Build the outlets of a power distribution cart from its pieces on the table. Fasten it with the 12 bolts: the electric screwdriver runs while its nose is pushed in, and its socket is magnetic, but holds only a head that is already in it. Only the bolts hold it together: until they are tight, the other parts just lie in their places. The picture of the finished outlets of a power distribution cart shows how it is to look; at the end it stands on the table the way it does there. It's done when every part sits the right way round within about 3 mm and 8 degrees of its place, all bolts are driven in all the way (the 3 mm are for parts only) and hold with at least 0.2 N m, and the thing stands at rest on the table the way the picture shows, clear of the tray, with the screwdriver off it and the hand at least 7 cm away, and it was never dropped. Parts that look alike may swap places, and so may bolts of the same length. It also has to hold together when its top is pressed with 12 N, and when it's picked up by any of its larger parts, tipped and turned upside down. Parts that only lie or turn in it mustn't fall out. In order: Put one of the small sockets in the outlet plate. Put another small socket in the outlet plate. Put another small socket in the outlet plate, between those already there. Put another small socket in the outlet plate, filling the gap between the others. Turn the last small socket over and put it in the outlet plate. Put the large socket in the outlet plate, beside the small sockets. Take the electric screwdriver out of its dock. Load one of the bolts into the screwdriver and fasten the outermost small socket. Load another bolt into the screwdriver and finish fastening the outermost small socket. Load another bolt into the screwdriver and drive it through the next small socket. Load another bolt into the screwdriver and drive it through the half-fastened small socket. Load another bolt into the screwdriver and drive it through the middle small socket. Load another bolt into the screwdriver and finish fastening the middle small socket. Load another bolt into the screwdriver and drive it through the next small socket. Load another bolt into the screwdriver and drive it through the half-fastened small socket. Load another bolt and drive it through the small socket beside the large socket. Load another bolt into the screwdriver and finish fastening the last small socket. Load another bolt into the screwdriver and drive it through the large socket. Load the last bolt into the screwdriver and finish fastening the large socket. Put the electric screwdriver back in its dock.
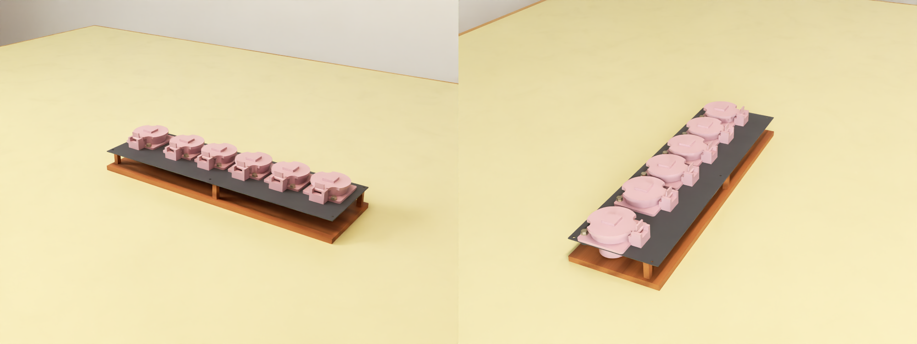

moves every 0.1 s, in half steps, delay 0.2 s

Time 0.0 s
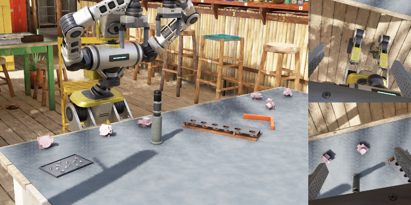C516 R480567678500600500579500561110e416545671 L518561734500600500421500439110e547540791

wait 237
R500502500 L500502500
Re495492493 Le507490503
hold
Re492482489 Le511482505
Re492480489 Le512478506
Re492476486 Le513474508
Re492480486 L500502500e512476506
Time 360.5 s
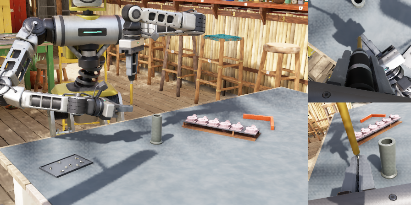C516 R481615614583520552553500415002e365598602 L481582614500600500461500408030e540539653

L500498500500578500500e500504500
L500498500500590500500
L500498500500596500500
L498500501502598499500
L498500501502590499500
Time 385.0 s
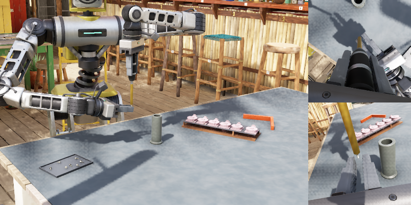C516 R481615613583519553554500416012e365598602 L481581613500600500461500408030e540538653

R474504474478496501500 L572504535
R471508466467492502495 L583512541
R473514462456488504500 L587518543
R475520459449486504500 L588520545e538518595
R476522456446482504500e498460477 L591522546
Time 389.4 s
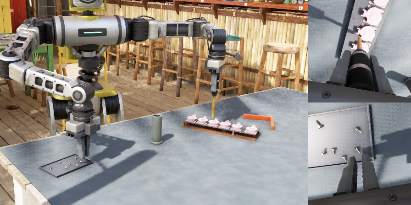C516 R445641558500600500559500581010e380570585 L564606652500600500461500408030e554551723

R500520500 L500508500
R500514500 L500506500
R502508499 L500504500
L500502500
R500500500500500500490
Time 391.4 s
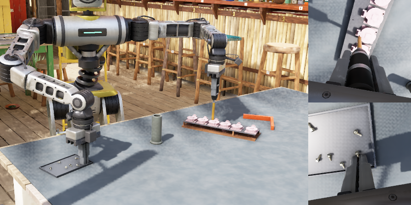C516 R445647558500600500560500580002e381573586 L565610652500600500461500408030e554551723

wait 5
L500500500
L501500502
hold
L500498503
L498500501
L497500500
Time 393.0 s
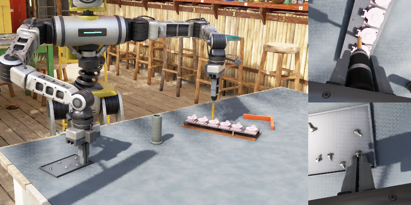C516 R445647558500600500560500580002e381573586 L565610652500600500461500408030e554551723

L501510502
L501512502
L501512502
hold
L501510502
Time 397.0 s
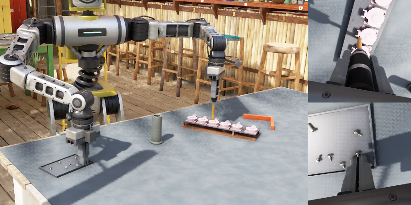C516 R445647558500600500560500580002e381573586 L565612652500600500461500408030e554551723

hold
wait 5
R500500500 L498504501
R500496500 L498506504498500497500
R501486502 L491506509494500492500
R502472503502502499500 L486506512490500485500
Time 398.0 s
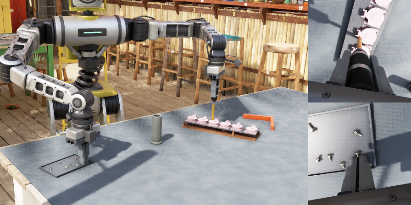C516 R445646558500600500560500580002e381573586 L564611652501600500461500408030e554551723

R504466509505506497500 L480508517485500479500
R508468514509512496500 L475510520481500474500e473500556
R512476521514518492500 L474510519480500472500
R520482528517524490500 L474510519481500474500
R522486534522526489500e497500502 L479506515484500477500
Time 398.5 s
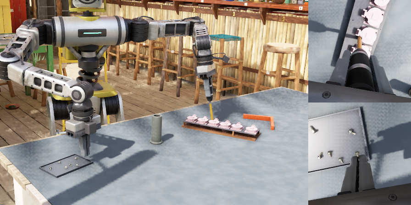C516 R446639561503600504565495576002e379571585 L559612656519597486461495408030e550550734

R523488535522526489500 L485500513488500484500e479498529
R523488533523528491500e495506503 L492488506
R522486534526528491500 L497470500501500502500e498508504
R522484534525526490500 L494454487506500508500
R520490535524526493500 L482452478509500513500
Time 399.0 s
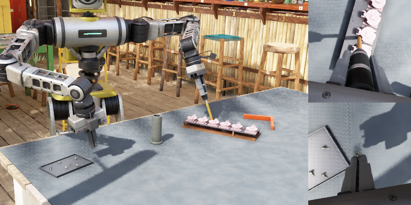C516 R452635569516596522580474554002e377572586 L555611659533591477460491409030e544549743

R522486531525526494500 L461452466510500515500
R522486531528526495500 L440458457508502511500
R520486532528524495500 L428464451507500510500
R519484533529524496500 L417466449507500510500
R519484533529524496500 L414466448507500510500e531492392
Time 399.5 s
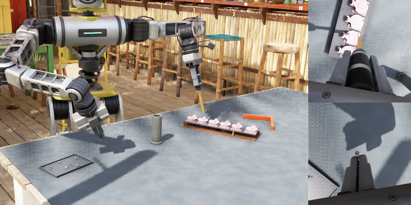C516 R458631578530587539588459525002e376575587 L545599651523596484460494408030e551550732

R520484532529522499500 L413466447506500508500
R520484532530520501500 L415468445506500508500e513482383
R520484532532520500500 L415472445507500510500
R519484533532520500500 L416468447507500510500
R519482531532520500500 L413468447504500509500
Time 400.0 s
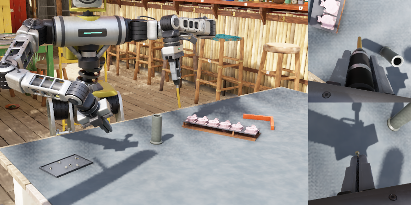C516 R463627587541574554589456494002e376579588 L522591637515598490461497408030e558548702

R520486532533518501500 L416470447504500509500
R523486533532518504500 L419470447505500511500
R522484534532516504500 L421470448505500511500
R520480532534514503500 L421470448504500509500
R519480531535514505500 L428478453505500507500
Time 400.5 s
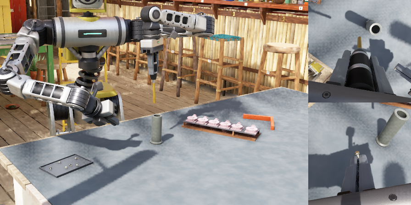C516 R469623596550557565586463465002e376584590 L499582623506600496462499408030e552542672

R518482529535514505500e505510511 L440486464503500505500
R516482530535512505500 L459494477501500504500
R518482532535510507500 L479500488500500503500
R520486532535508507500 L491504494
R522486534531508505500
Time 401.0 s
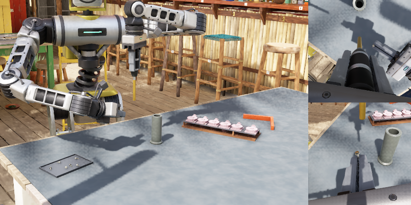C516 R474617604557536574582482446002e378588593 L483578613501600500462500408030e541538654

R520490532525506504500
R521492529520504503500
R516498523511502502500
R510500515
R506502508
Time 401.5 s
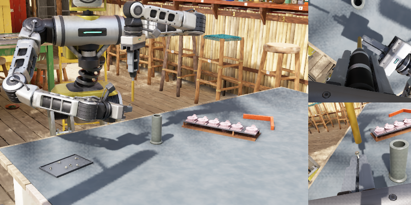C516 R480615612560520577579499439002e380593596 L482579613500600500462500408030e540539653

hold
R498500501501500502500
L500498500
R500500500
hold
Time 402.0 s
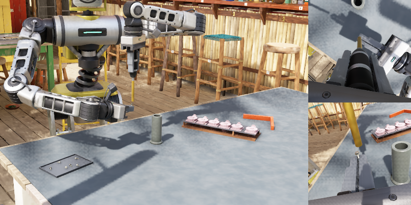C516 R481615614560519578579500439002e381594597 L482579613501600500462500408030e540539653

R500500500
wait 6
L498500501
L497504502
L495506503
L495506503
L495508503
L497508502501502502500
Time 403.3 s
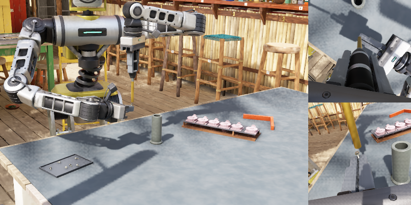C516 R481615614560519578579500439002e381594597 L482580613501600500462500408030e540539653

L498506501500504500500
L500504500500512500500
L500502500500540500500
L500500500500570500500
L500500500500588500500
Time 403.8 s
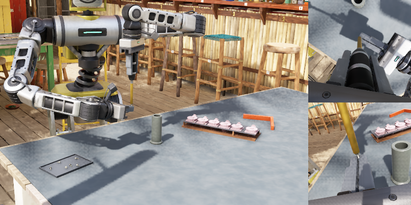C516 R481615614560520578579500439002e381594597 L481582614500600500457500410030e540540653

L500500500500594500500e501498502
L500502500500596500500e501486504
L498502501500594500500
L498500501500582500500
L500498500502558499500
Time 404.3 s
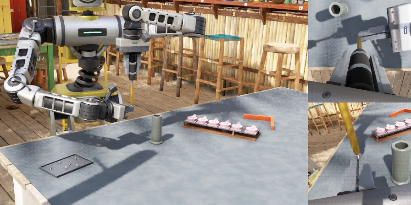C516 R481615614560520578579500439002e381594597 L481582614500600499406500466030e540540653

L500500500503500500500
L501500502501442502500
L501498502500414500500e501484504
L500498500500406500500
L498498501501402502500
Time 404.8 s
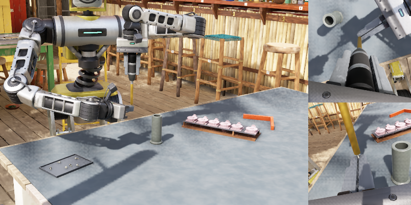C516 R481615614560519578579500439001e381594597 L481582614500600500401500487030e540541653

L500498500501404502500
L500500500500416500500
L500500500500432500500
L500500500500460500500
hold
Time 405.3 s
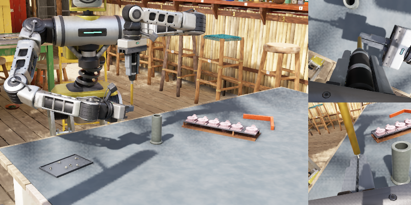C516 R481615614560519578579500439001e381594597 L481582614500600500445500416030e540538653

hold
hold
hold
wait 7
R500500500500500500514
R500500500500500500511
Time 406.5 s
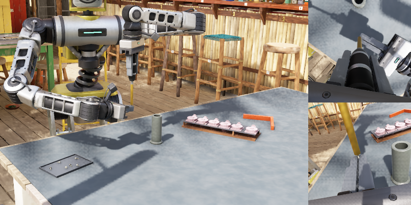C516 R481615614560519578579500439001e381594597 L481582614501600500461500408030e540538653

hold
L500498500
L500494500
L500488500
R498500497 L503482500e502486506
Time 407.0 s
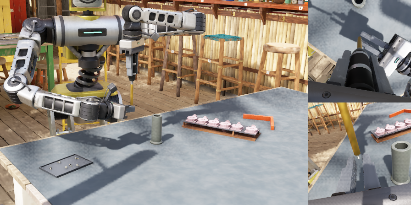C516 R481615614560519578579500439012e381594597 L481582614501600500461500408030e540538653

R493498493 L516484506
R487496485502500503503 L535490512
R483498480504502512500 L558502520
R481502474506506523495 L579514528
R480506475510510535500 L591520531
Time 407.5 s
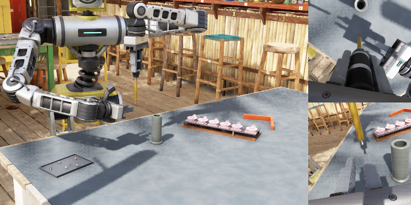C516 R479614612560520578579503439015e380594596 L486579615500600500461500408030e542536657

R481510477515512546500 L595518530
R481512477517514552500 L597516529
R482512478515516553500 L597516529e527514584
R482512481514520554500 L596518528
R482512481515522553500 L594520529
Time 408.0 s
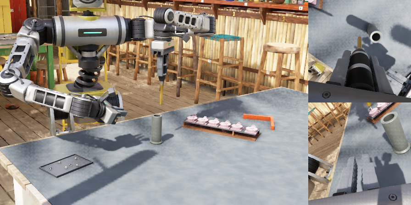C516 R474617605558533575564539434010e377587592 L512584623500600500461500408030e554543677

R481514479514524551500 L594522532
R482512478513524550500 L594522532500498500500
R483510480513526550500 L592522533
R483510480513528550500 L596520532
R483512480513530550500 L596520532
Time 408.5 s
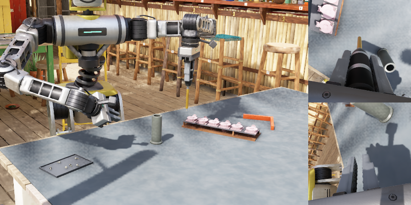C516 R469620600553550569522570432010e374579589 L537591631500600500461500408030e558547698

R482512481512532548500 L592522530
R481512479511534546500 L580528526
R481512479510536545500 L565534522
R481512477510538545500 L545536515
R479510478507538544500 L523536508
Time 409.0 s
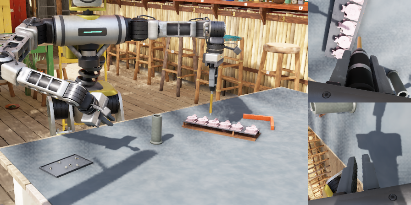C516 R464623594547565560469576443010e373570586 L562598639500600500462500408030e557550710

R481510479508538543500e501462492 L507528503
R482510478507540541500 L502516499e500500500
R482510478506542540500 L500506497
R481510479503544539500 L499500498
R479514478502546538500
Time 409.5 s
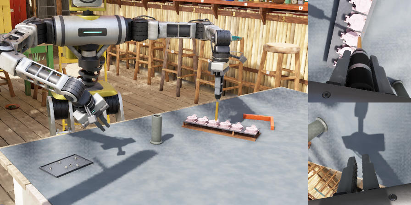C516 R459626588538578550425558468010e373561584 L566605640500600500462500408030e557551712

R481510479503546535500
R481510479503548535500
R481510477502548533500
R481512477500548532500
R482512478499550530500
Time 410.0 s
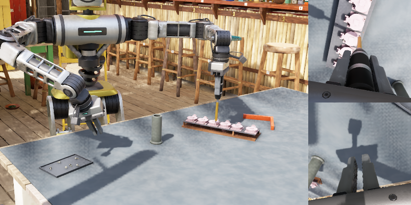C516 R453629583529588538404528508010e374553583 L566605640500600500461500408030e557551712

R483510480496550530500
R481508479495552528500
R479508478494554526500
R479508478496554525500
R479508478495552523500e508484501
